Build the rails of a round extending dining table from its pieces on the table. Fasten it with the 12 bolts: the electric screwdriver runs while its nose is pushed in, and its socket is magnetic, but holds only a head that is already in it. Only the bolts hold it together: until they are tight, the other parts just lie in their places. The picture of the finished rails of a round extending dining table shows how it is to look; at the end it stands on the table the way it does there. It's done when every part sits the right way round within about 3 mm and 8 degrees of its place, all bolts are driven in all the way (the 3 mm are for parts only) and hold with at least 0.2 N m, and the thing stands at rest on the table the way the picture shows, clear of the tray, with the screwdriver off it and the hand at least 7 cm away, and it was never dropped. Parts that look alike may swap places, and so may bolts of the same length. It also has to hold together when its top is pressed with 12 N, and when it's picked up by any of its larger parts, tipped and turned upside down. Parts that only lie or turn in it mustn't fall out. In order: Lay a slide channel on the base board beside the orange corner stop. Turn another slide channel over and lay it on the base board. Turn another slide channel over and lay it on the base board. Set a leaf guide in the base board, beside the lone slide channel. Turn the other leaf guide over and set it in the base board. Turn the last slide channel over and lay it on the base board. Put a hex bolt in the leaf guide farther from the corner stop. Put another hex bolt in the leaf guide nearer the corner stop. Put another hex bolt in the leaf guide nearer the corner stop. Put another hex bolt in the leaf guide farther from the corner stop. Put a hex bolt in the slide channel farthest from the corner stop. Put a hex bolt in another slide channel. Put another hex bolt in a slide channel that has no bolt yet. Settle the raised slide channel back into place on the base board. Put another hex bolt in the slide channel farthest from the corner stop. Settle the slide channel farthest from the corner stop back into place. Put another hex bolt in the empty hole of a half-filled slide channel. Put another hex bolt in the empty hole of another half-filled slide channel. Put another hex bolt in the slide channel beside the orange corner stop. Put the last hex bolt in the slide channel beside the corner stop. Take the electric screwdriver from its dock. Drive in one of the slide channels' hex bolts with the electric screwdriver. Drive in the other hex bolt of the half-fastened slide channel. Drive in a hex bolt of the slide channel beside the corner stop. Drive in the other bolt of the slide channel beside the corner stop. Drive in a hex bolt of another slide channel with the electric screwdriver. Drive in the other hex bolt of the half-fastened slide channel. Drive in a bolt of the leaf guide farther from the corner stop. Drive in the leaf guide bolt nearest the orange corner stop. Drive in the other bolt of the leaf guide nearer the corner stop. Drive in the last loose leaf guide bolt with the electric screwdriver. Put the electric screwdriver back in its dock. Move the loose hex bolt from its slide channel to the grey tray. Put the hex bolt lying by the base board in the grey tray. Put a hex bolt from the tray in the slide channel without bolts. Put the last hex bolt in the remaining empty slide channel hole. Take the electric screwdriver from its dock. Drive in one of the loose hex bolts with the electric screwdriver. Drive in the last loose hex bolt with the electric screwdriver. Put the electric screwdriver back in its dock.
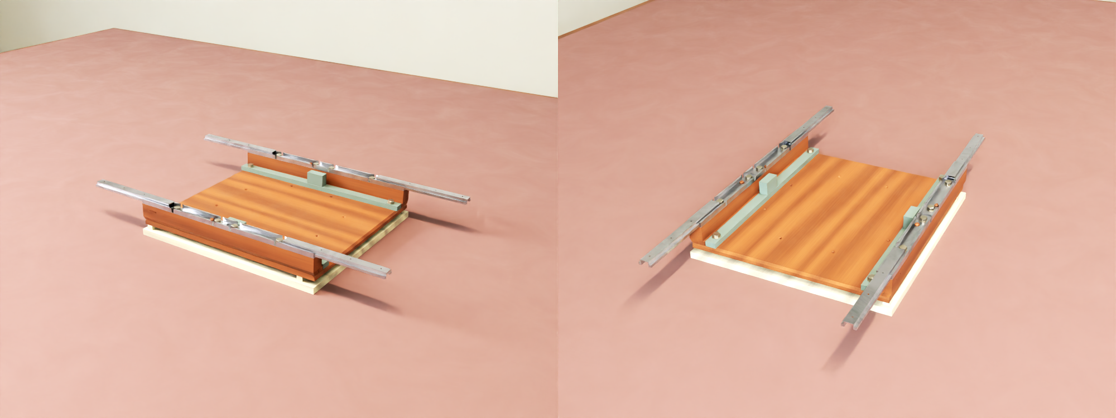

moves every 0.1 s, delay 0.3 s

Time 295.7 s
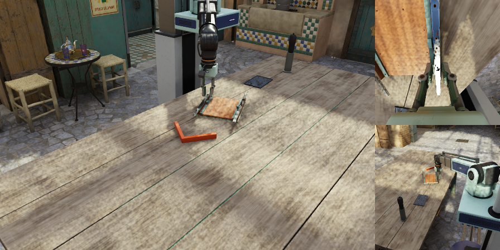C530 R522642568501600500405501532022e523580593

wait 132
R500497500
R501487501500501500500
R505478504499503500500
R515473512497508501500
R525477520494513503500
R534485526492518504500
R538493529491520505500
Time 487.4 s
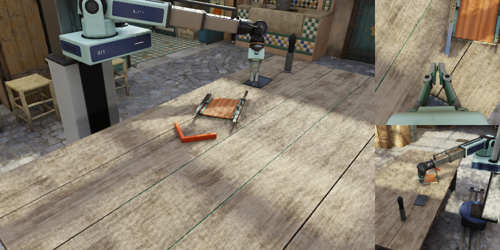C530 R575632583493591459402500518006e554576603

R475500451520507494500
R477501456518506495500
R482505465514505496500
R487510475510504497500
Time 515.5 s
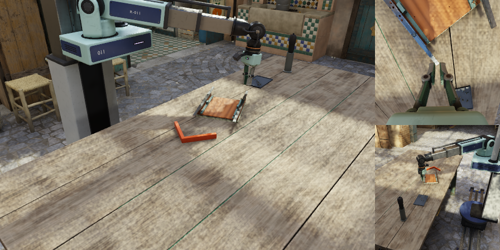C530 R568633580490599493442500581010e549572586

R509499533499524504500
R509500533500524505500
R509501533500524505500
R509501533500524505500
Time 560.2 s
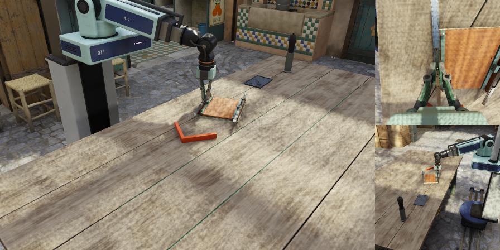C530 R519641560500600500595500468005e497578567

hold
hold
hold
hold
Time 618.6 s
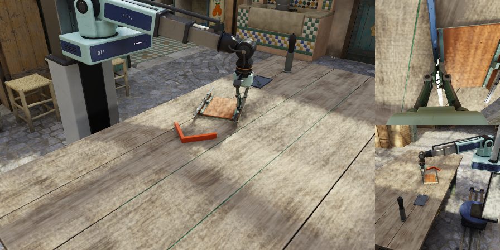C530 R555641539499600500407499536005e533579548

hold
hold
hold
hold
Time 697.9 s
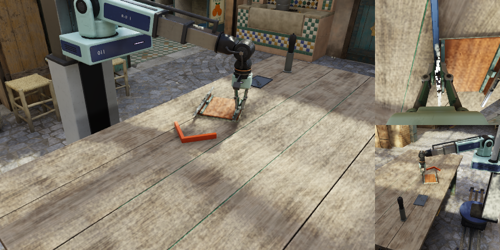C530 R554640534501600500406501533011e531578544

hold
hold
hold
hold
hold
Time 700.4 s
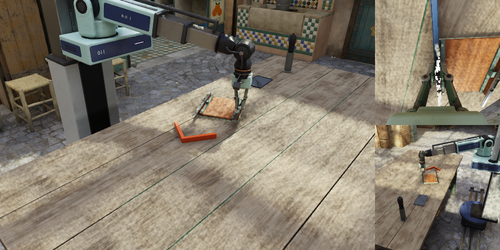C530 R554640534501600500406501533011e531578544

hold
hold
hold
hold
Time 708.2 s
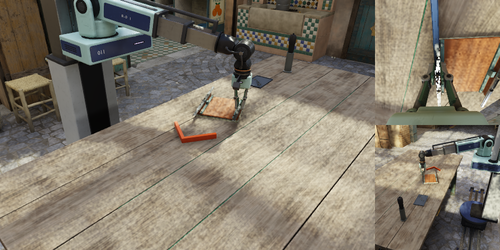C530 R553640534501600500406501533011e531579544

hold
hold
hold
hold
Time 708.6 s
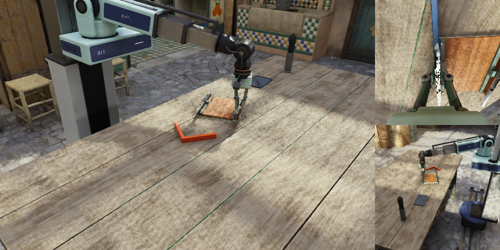C530 R554640535501600500406501533011e531579544

hold
hold
hold
hold
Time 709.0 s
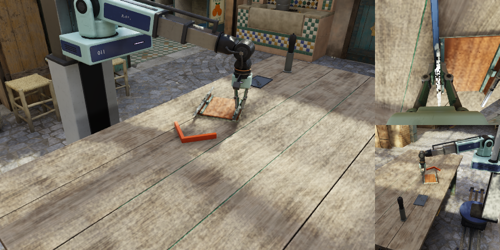C530 R554640535501600500406501533011e531579544

hold
hold
hold
hold
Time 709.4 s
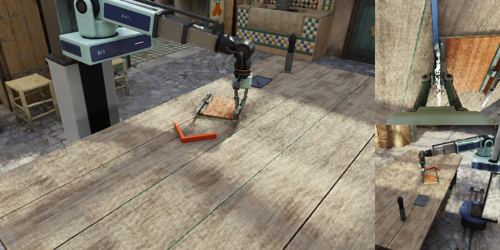C530 R554640535501600500406501533011e531579544

hold
hold
hold
hold
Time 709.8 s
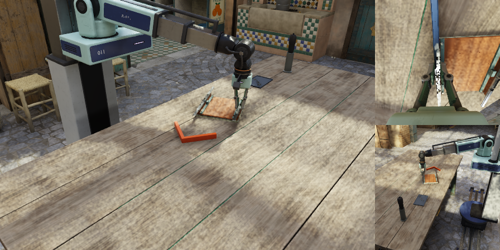C530 R554640535501600500406501533011e531579544

hold
hold
hold
hold
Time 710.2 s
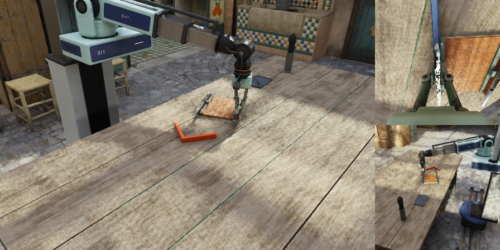C530 R554640535501600500406501533011e531579544

hold
hold
hold
hold
hold
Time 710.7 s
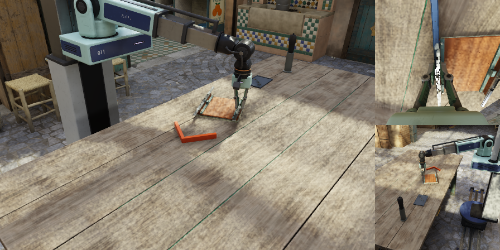C530 R554640535501600500406501533011e531579544

hold
hold
hold
hold
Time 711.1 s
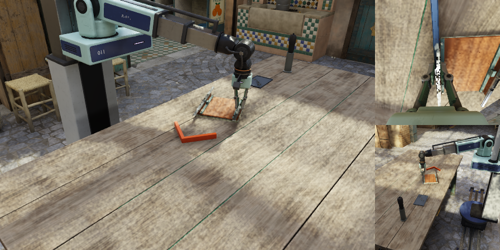C530 R554640535501600500406501533011e531579544

hold
hold
hold
hold
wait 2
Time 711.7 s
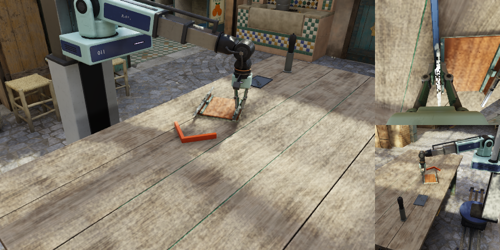C530 R554640535501600500406501533011e531579544

hold
hold
hold
hold
hold
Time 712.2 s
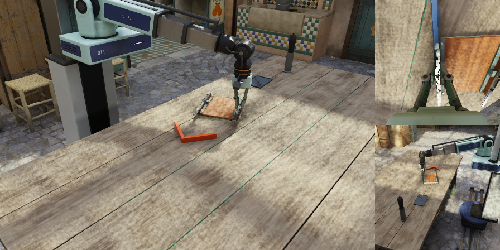C530 R554640535501600500406501533011e531579544

hold
hold
hold
hold
hold
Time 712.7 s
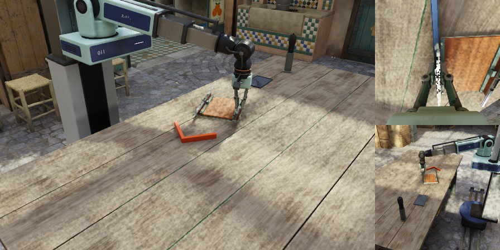C530 R554640535501600500406501533011e531579544

hold
hold
hold
hold
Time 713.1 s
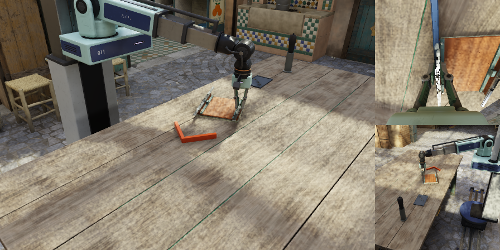C530 R554640535501600500406501533011e531579544

hold
hold
hold
hold
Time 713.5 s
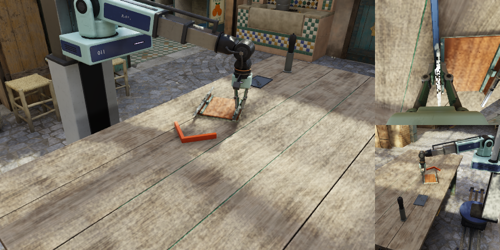C530 R554640535501600500406501533011e531579544

hold
hold
hold
R500500501
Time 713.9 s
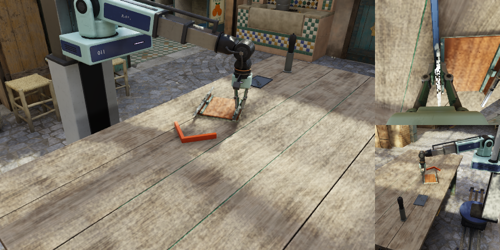C530 R554640535501600500406501533011e531579544

hold
hold
R500500501
hold
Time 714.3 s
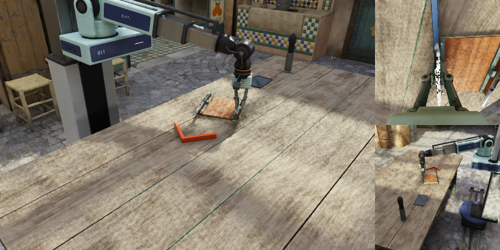C530 R554640535501600500406501533011e531579544

hold
hold
hold
hold
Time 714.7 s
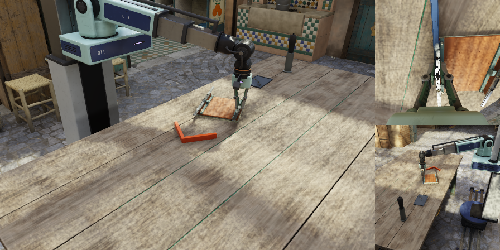C530 R554640535501600500406501533011e531579545

hold
hold
hold
hold
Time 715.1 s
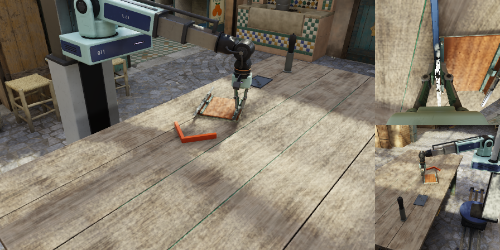C530 R554640535501600500406501533011e531579545

hold
hold
hold
hold
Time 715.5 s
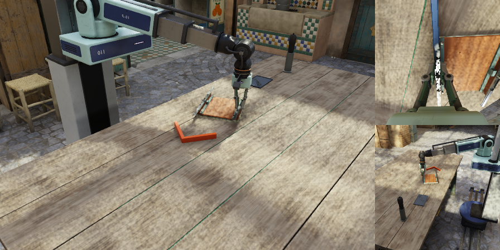C530 R554640535501600500406501533011e531579545

hold
hold
hold
hold
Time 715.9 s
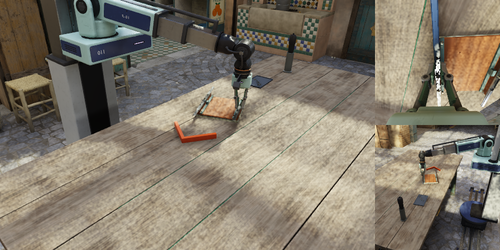C530 R554640535501600500406501533011e531579545

hold
hold
hold
hold
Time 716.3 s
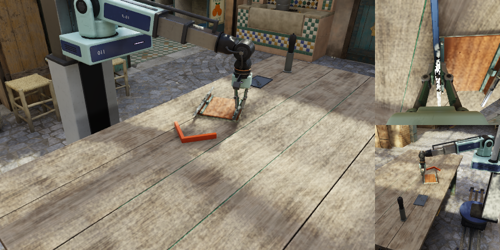C530 R554640535501600500406501533011e531579545

hold
hold
hold
hold
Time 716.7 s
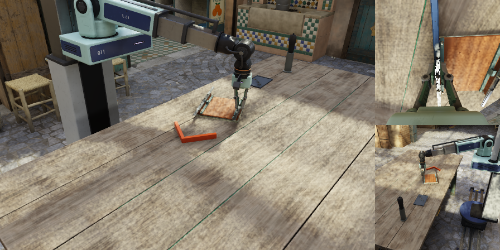C530 R554640535501600500406501533011e531579545

hold
hold
hold
hold
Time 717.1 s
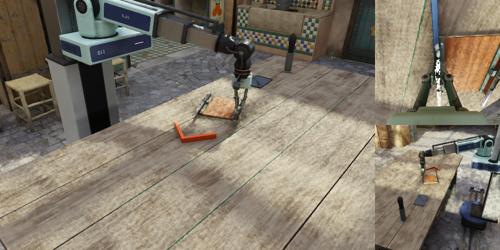C530 R554640535501600500406501533011e531579545

hold
hold
hold
hold
hold
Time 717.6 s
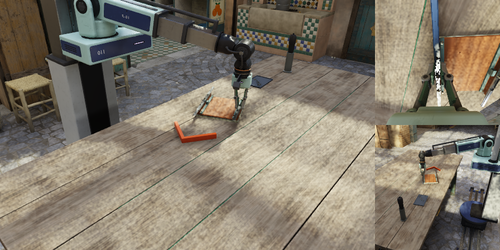C530 R554640535501600500406501533011e531579545

hold
hold
hold
hold
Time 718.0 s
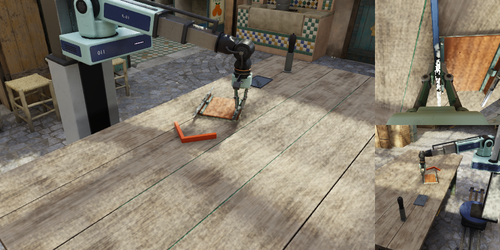C530 R554640535501600500406501533011e531579545

hold
hold
hold
hold
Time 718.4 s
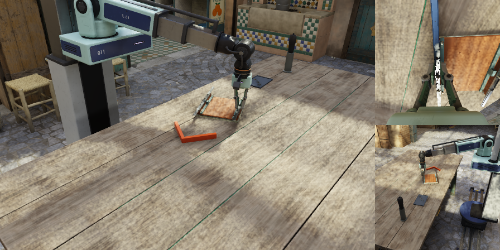C530 R554640535501600500406501533011e531579545

hold
hold
hold
hold
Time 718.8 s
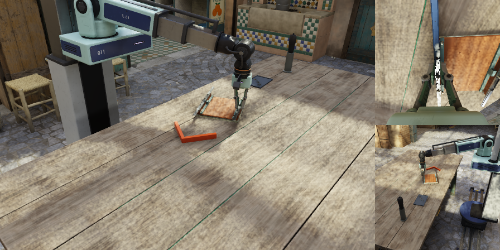C530 R554640535501600500406501533011e531579545

hold
hold
hold
hold
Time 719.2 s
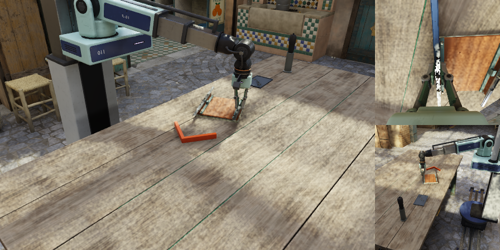C530 R554640535501600500406501533011e531579545

hold
hold
hold
hold
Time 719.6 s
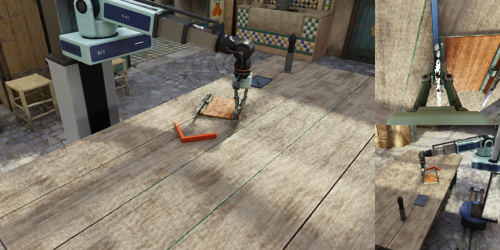C530 R554640535501600500406501533011e531579545

hold
hold
hold
hold
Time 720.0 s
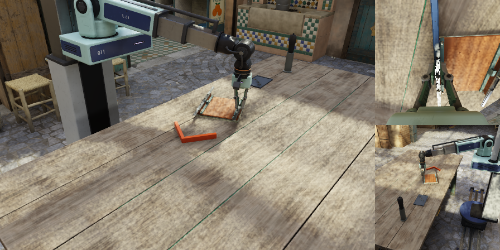C530 R554640535501600500406501533011e531579545

R500500501
hold
hold
hold
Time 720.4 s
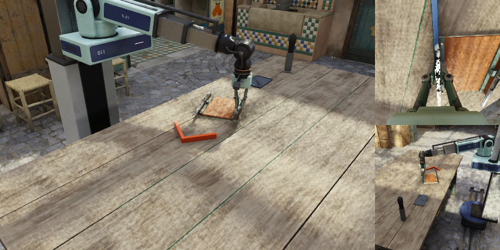C530 R554640535501600500406501533011e531579545

hold
hold
hold
hold
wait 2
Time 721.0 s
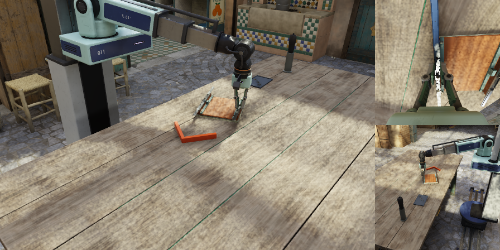C530 R554640535501600500406501533011e531579545

hold
hold
hold
hold
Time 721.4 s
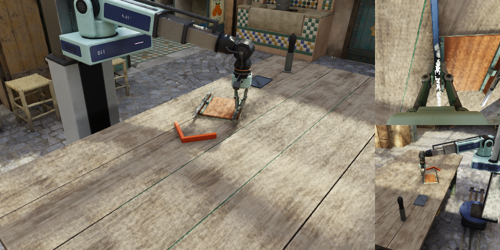C530 R554640535501600500406501533011e531579545

hold
hold
hold
hold
hold
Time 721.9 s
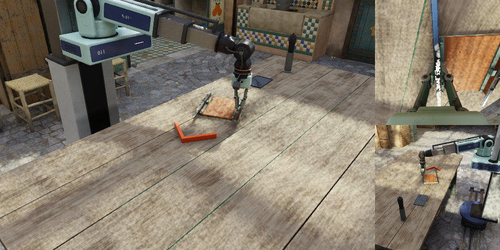C530 R554640535501600500406501533011e531579545

hold
hold
hold
hold
